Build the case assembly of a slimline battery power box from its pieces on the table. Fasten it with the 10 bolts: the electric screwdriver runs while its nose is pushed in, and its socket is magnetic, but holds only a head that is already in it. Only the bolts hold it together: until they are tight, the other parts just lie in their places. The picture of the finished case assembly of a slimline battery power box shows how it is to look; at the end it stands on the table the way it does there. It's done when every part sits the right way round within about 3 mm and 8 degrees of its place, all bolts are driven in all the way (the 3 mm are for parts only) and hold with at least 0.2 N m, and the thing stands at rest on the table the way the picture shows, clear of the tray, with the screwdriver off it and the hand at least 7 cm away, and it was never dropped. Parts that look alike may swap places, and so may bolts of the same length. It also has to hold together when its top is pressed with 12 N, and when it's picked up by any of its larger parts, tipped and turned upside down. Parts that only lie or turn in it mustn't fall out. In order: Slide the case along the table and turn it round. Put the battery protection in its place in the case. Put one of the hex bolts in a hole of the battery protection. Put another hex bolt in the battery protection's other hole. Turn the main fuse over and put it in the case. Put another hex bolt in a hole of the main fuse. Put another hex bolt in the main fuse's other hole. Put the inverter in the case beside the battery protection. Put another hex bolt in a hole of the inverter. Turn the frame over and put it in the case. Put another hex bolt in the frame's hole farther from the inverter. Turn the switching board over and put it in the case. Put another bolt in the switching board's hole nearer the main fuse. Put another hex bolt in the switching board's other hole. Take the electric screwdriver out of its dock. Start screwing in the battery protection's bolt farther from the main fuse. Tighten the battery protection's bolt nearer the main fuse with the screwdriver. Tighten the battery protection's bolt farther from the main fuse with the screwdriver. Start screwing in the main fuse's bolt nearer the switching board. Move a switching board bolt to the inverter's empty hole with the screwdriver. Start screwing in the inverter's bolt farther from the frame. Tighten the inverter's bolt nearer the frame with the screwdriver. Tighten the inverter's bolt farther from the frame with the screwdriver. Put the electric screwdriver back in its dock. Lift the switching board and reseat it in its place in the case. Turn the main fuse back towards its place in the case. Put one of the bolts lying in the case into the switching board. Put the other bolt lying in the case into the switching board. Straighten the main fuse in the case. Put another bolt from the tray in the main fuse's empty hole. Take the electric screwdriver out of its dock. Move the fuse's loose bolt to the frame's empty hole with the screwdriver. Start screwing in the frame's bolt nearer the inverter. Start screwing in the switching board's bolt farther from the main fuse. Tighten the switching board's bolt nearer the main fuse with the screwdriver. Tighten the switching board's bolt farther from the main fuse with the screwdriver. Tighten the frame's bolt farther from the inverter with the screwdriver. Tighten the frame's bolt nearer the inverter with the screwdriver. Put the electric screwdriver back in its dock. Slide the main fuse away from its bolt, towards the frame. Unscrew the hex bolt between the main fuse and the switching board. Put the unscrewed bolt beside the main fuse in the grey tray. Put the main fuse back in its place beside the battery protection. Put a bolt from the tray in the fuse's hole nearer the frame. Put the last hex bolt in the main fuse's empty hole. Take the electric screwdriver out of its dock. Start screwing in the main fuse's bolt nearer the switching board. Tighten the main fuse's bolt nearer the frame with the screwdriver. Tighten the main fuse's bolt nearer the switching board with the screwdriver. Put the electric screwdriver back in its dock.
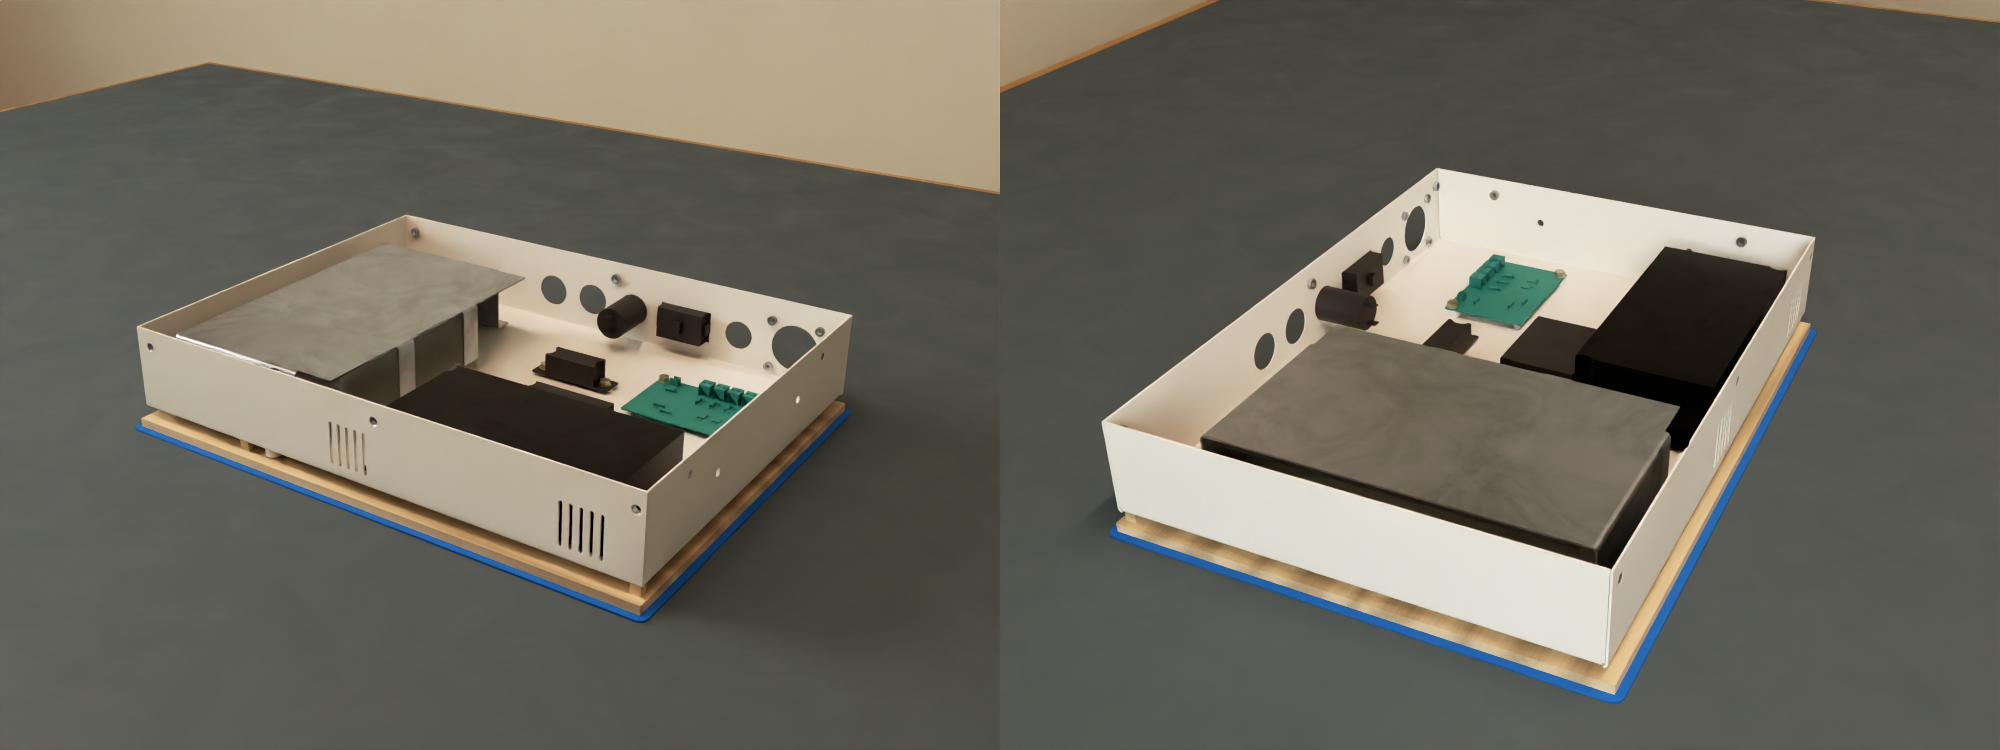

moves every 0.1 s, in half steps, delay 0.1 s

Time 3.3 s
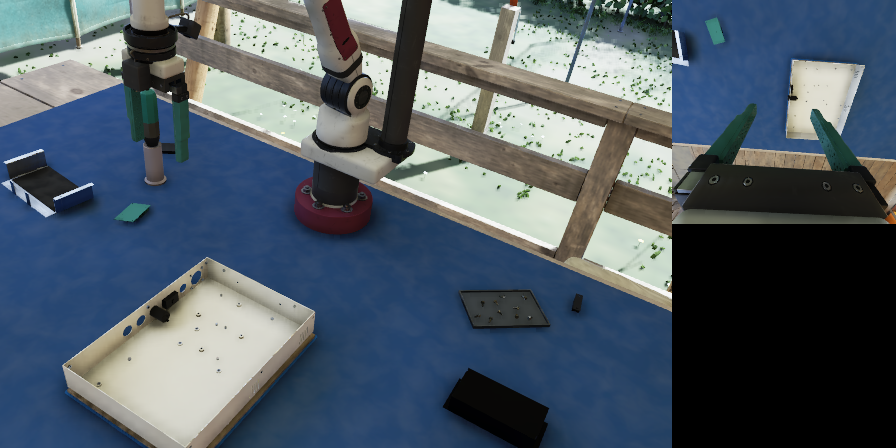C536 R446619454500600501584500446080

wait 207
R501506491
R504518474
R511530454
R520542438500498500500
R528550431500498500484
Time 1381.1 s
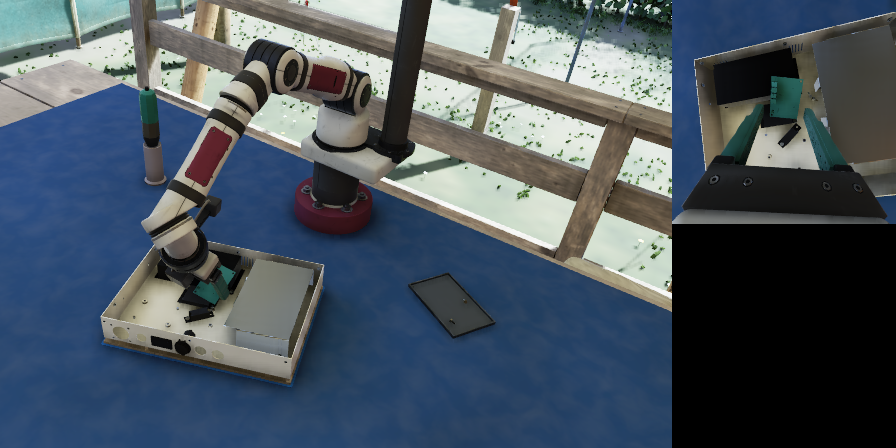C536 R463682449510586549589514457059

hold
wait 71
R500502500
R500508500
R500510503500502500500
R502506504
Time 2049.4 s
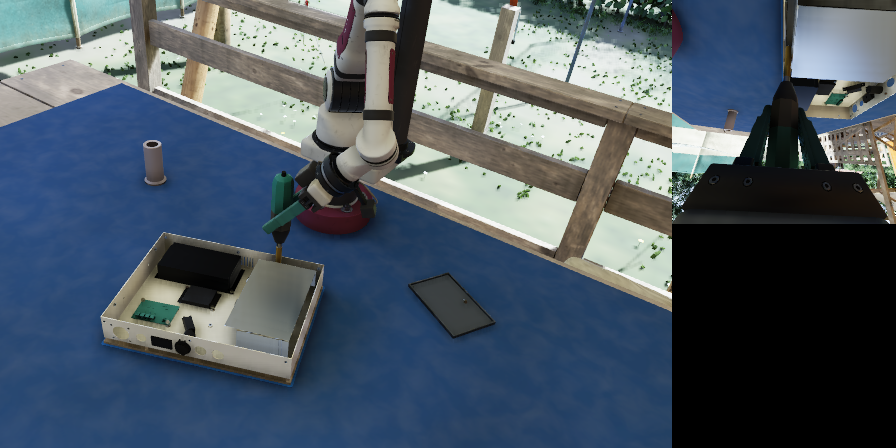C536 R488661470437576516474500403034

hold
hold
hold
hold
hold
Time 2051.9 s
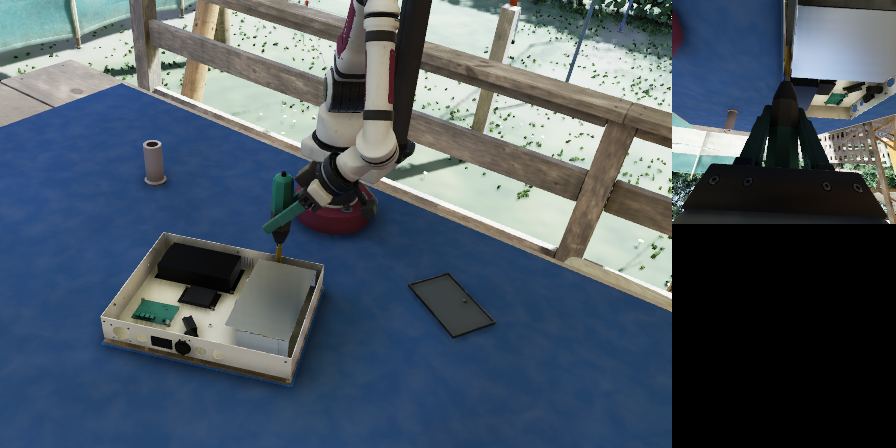C536 R488661470437576517474500403034

hold
hold
hold
hold
hold
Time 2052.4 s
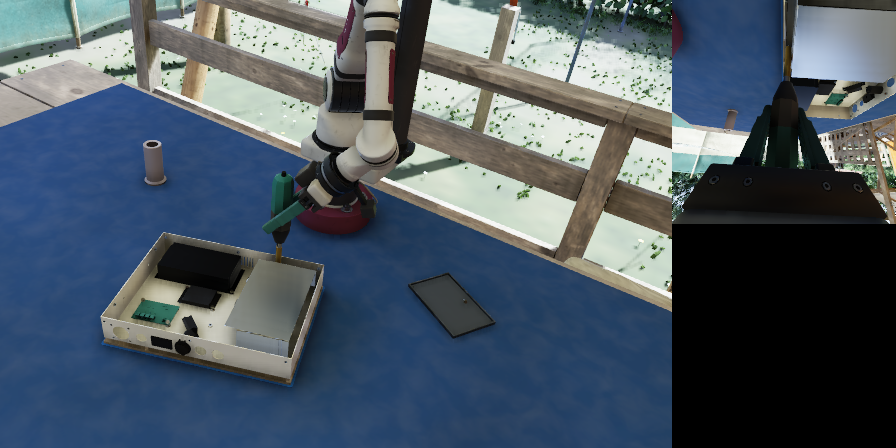C536 R488661470437576517474500403034

hold
hold
hold
hold
hold
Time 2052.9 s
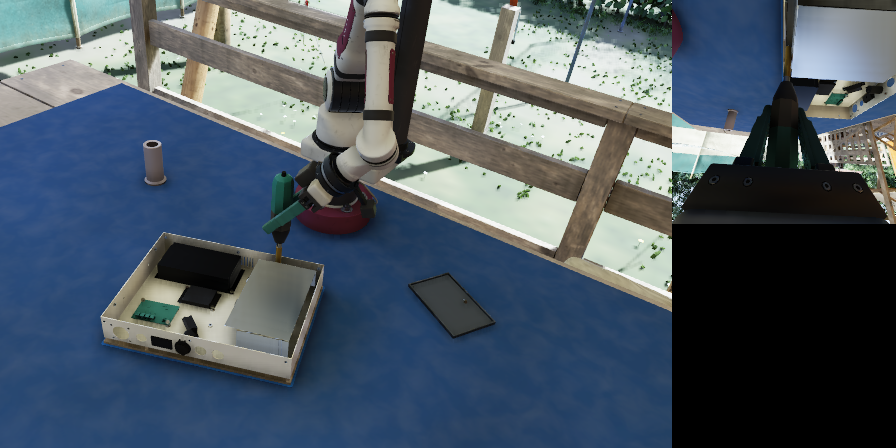C536 R488661470437576517474500403034

hold
hold
hold
hold
hold
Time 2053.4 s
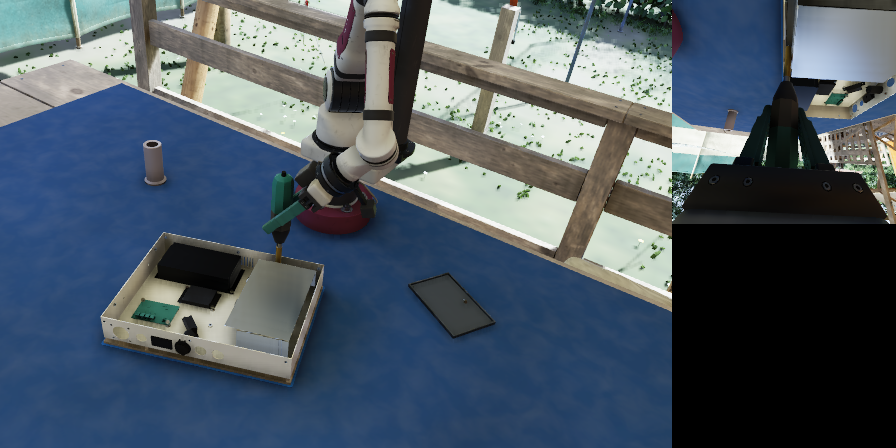C536 R488661470437576517474500403034

hold
hold
hold
hold
hold
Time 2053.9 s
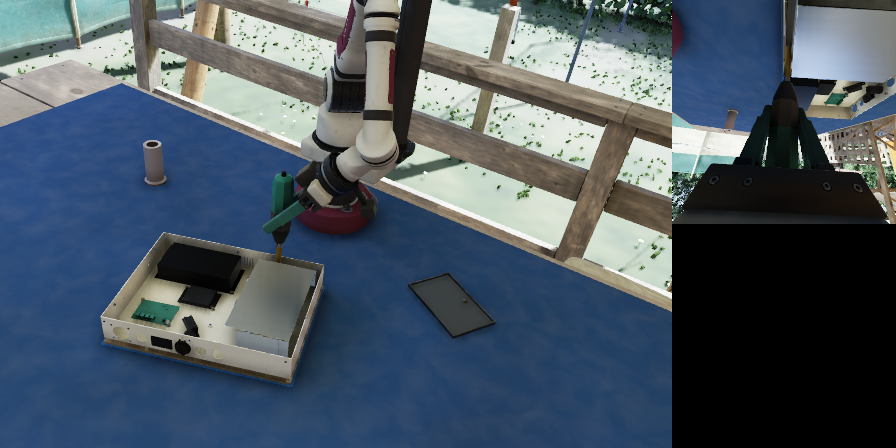C536 R488661470437576517474500403034

hold
hold
hold
hold
hold
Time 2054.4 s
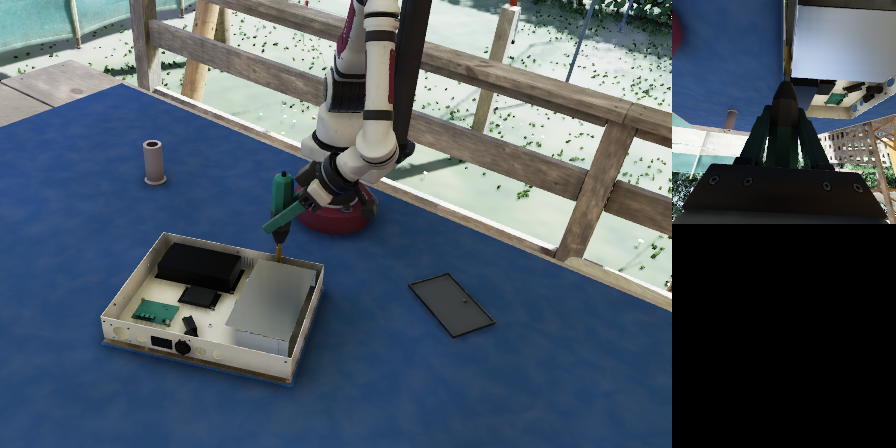C536 R488661470437576517474500403034

hold
hold
hold
hold
hold
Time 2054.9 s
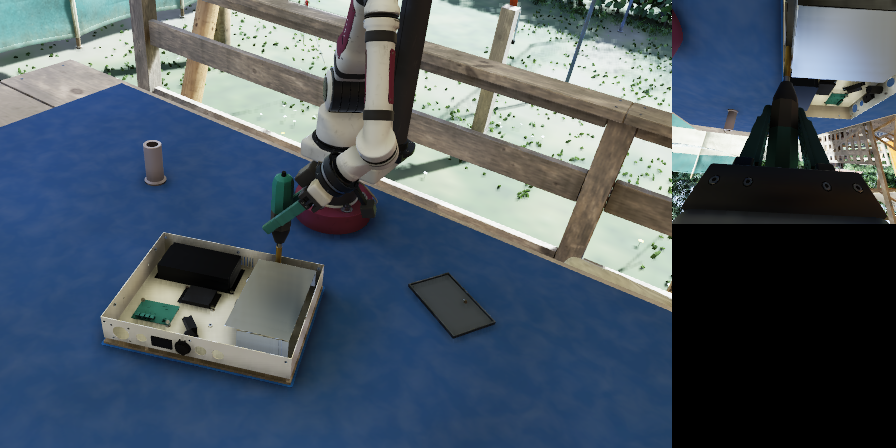C536 R488661470437576516474500403034

hold
hold
hold
hold
hold
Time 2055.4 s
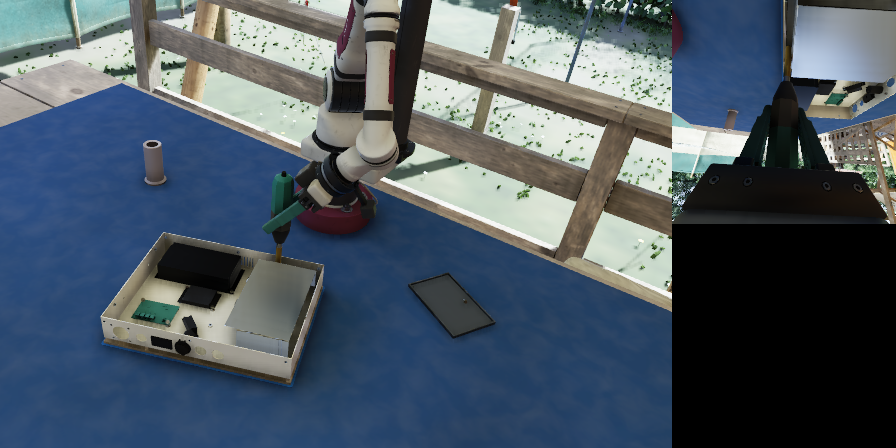C536 R488661470437575517474500403034

hold
hold
hold
hold
hold
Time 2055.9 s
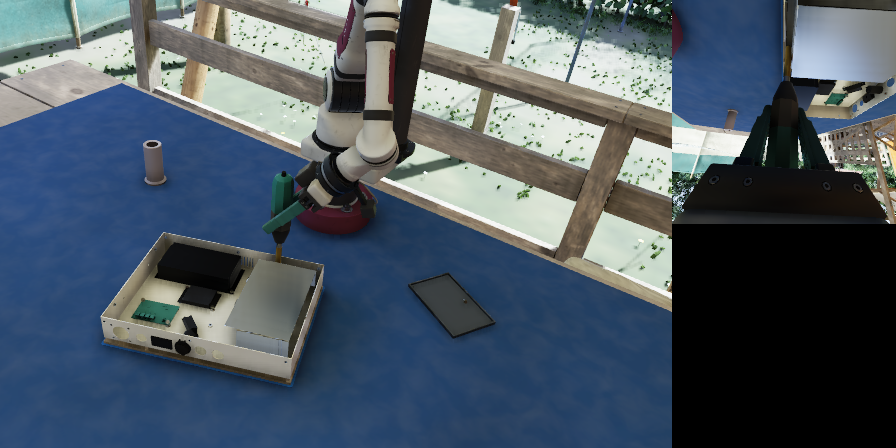C536 R488661470437575517474500403034

hold
hold
hold
hold
hold
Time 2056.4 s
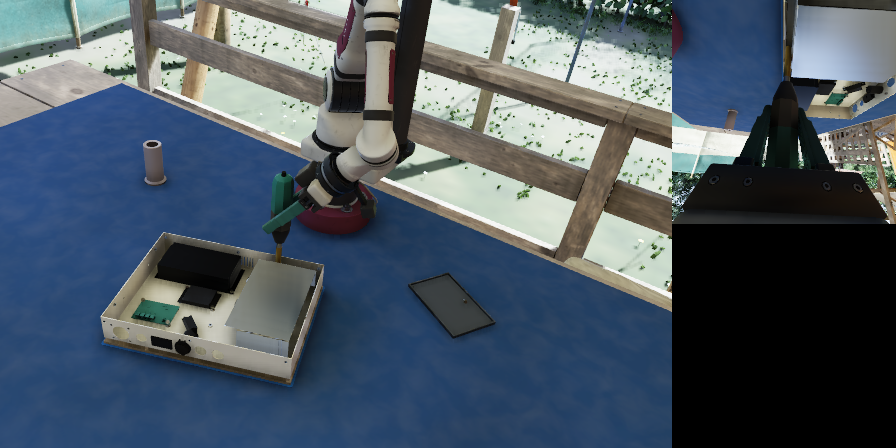C536 R488661470437575517474500403034

hold
hold
hold
hold
hold
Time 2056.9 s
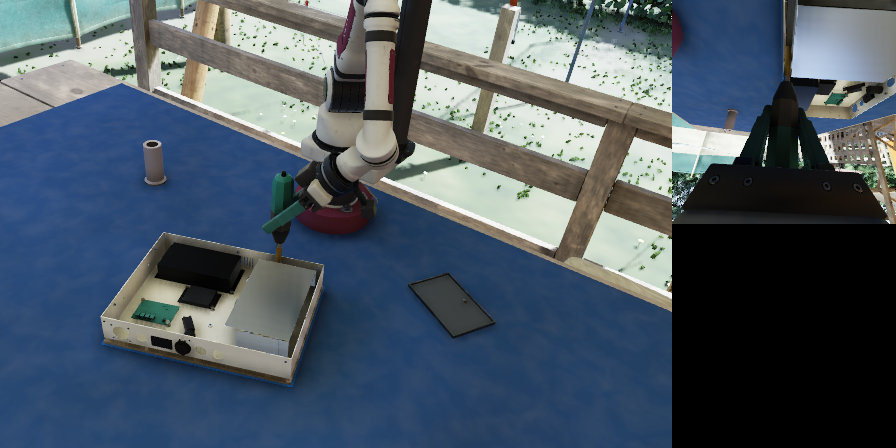C536 R488661470437575517474500403034

hold
hold
hold
hold
hold
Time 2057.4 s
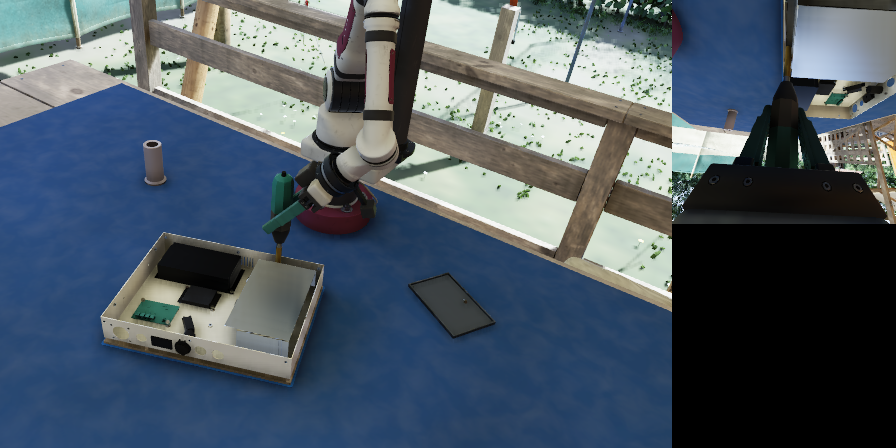C536 R488661470437575517474500403034

hold
hold
hold
hold
hold
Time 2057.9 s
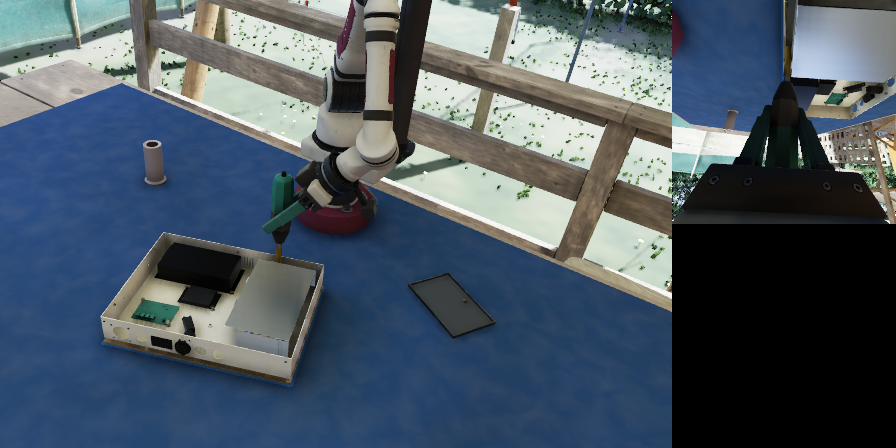C536 R488661470436575517474500403034

hold
hold
hold
hold
hold
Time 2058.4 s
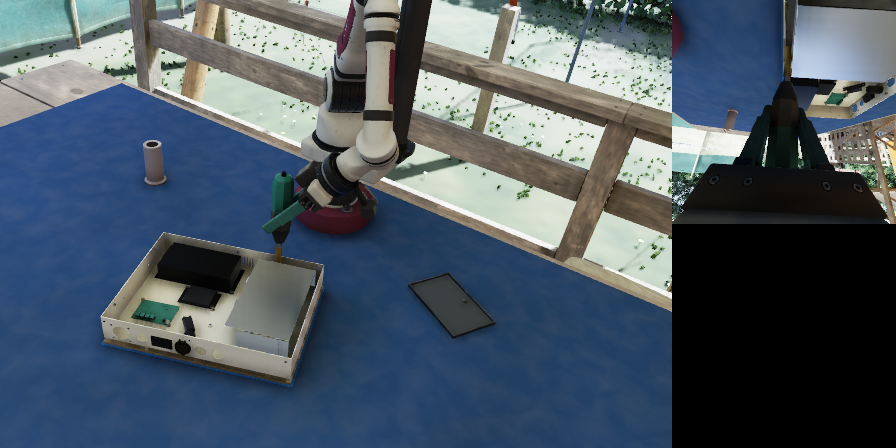C536 R488661470436575517474500403034

hold
hold
hold
hold
hold
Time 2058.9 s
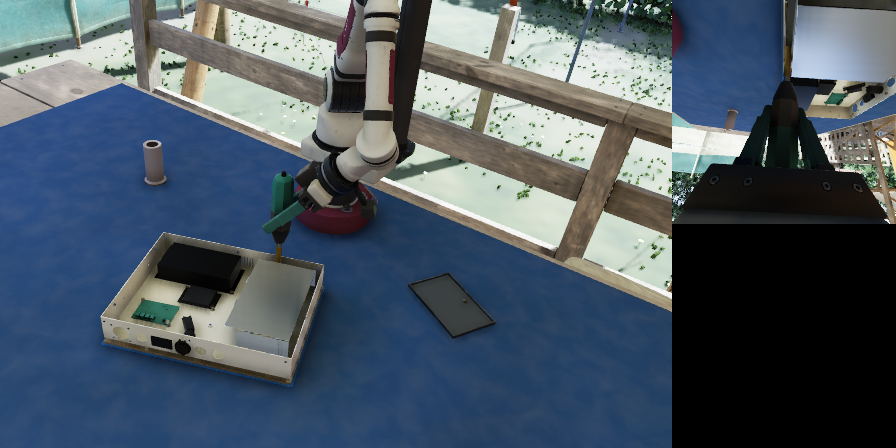C536 R488661470436575517474500403034

hold
hold
hold
hold
hold
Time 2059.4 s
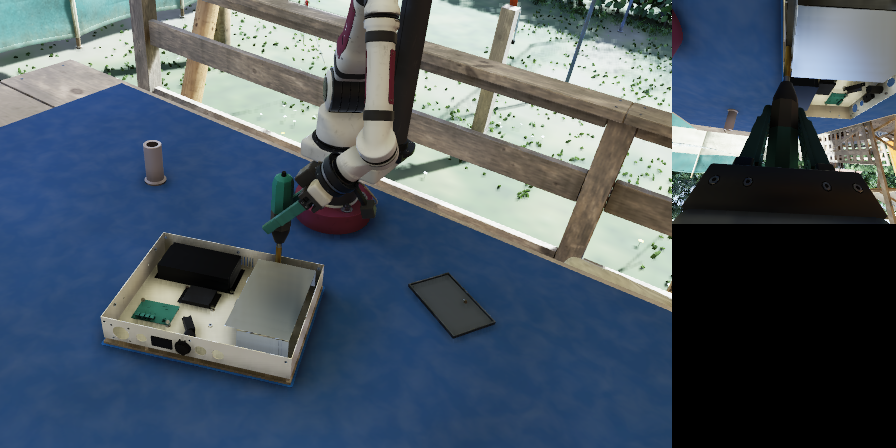C536 R488661470436575517474500403034

hold
hold
hold
hold
hold
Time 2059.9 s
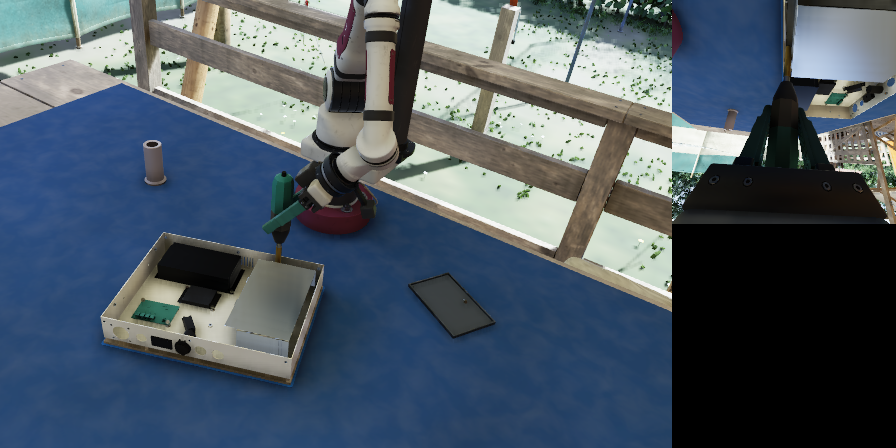C536 R488661470436575517475500403034

hold
hold
hold
hold
hold
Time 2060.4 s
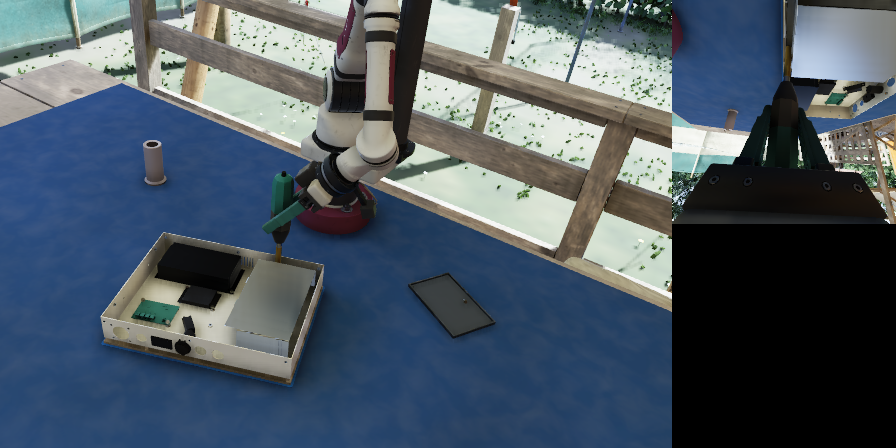C536 R488661470436575517474500403034

hold
hold
hold
hold
hold
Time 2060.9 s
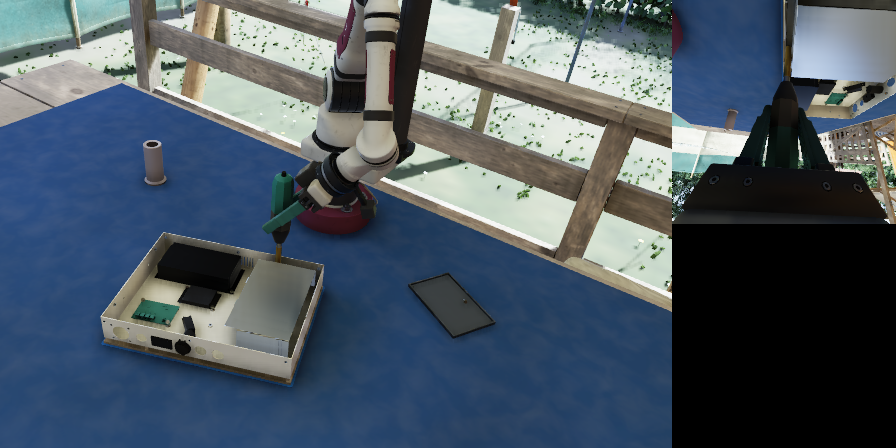C536 R488661470436575517474500403034

hold
hold
hold
hold
hold
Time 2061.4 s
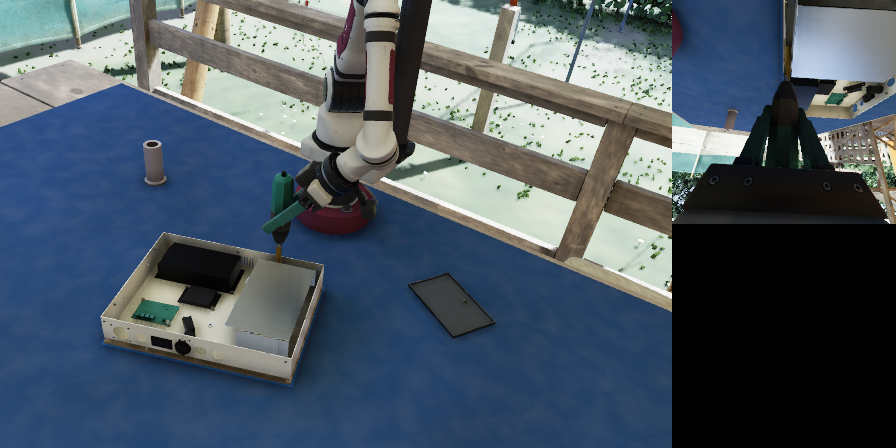C536 R488661470436575517474500403034

hold
hold
hold
hold
hold
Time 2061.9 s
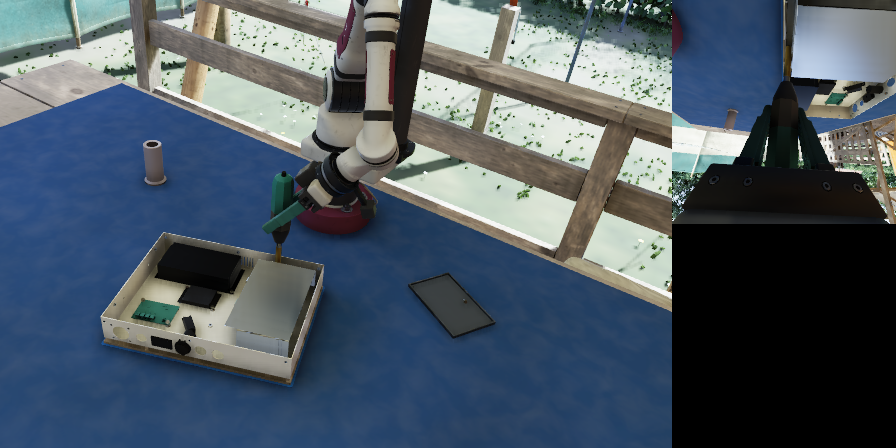C536 R488661470436575517474500403034

hold
hold
hold
hold
hold
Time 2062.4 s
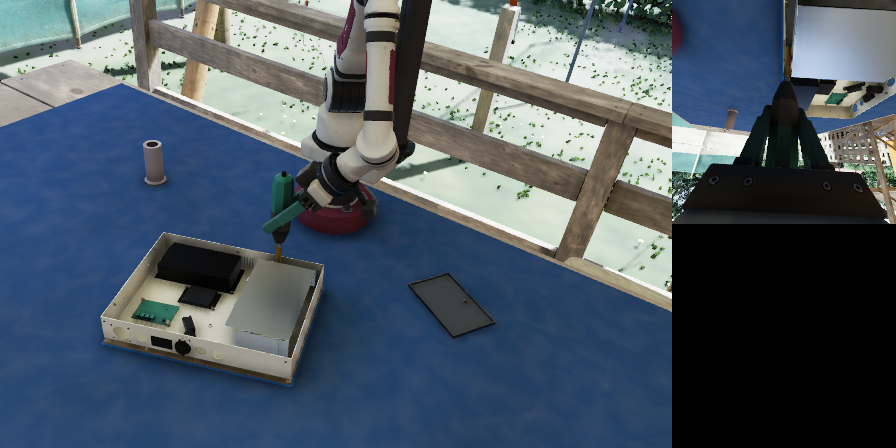C536 R488661470436575517474500403034

hold
hold
hold
hold
hold
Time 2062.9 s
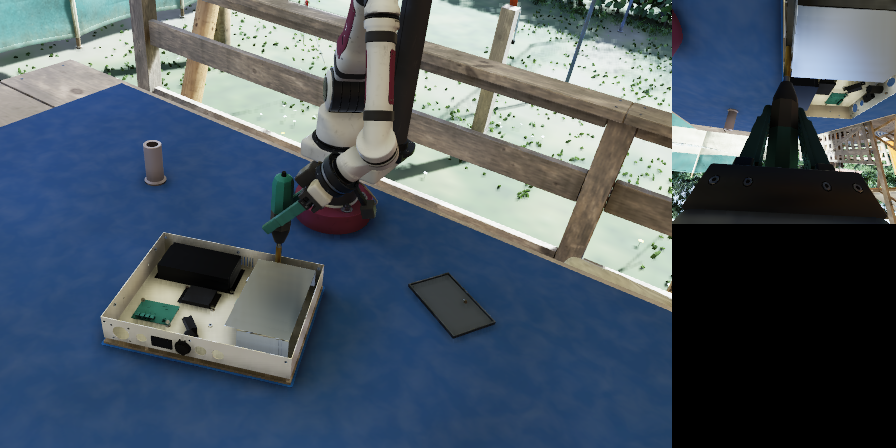C536 R488661470436575517474500403034

hold
hold
hold
hold
hold
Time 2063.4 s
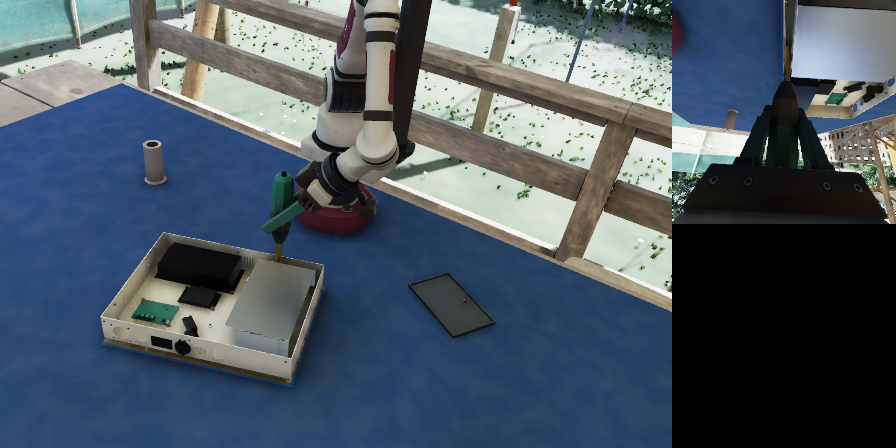C536 R488661470436575517474500403034

hold
hold
hold
hold
hold
hold
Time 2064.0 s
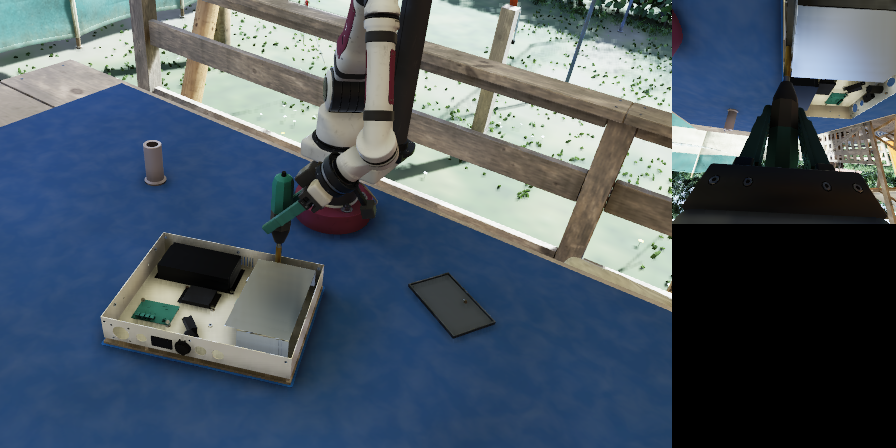C536 R488661470436575517474500403034

hold
hold
hold
hold
R500500500
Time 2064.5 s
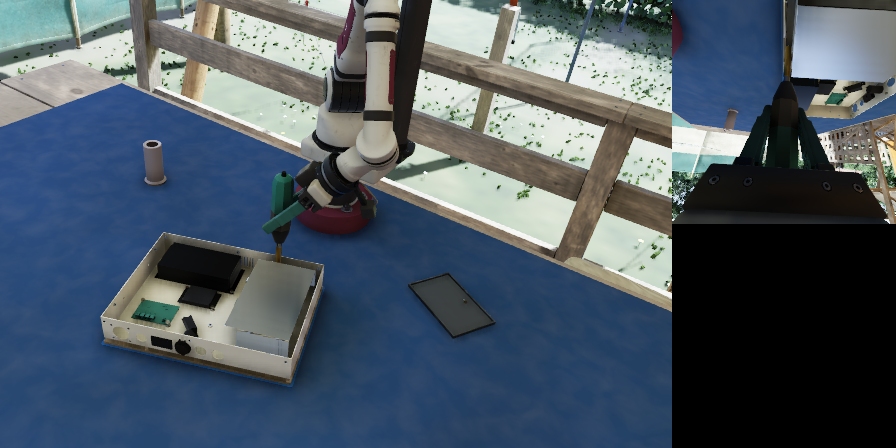C536 R488661470436575517474500403034

hold
R498500499
hold
hold
hold
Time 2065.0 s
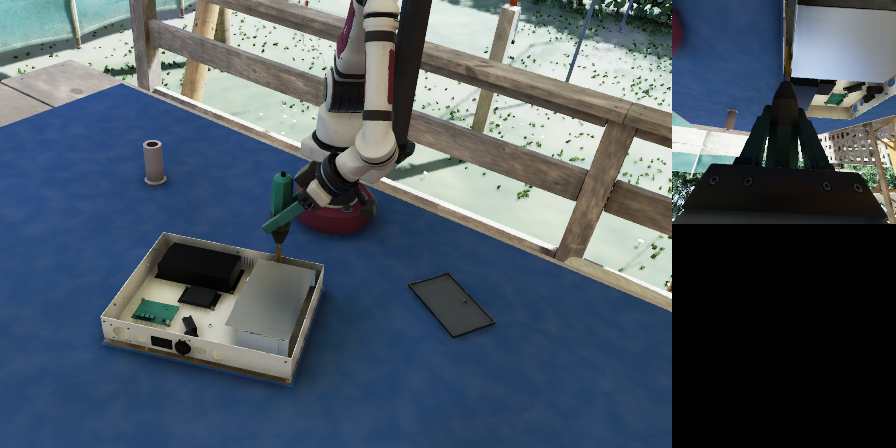C536 R487661470437576517474500403034

hold
hold
hold
hold
hold
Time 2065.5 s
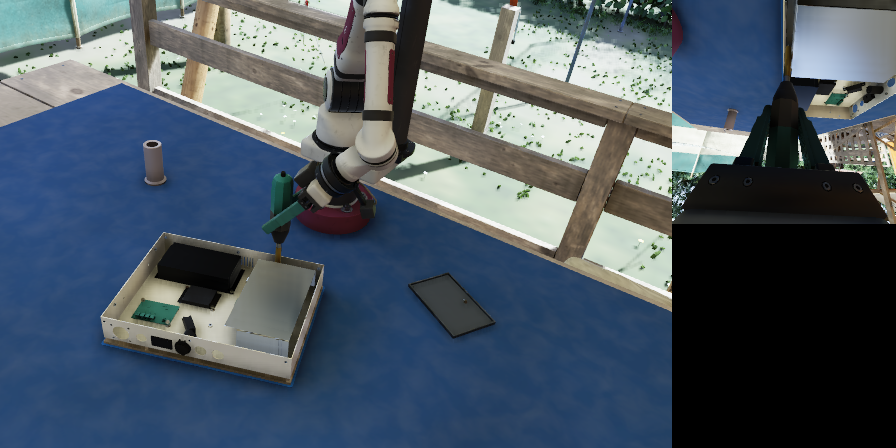C536 R487661470437575517474500403034

hold
hold
hold
R499502502
R497504500
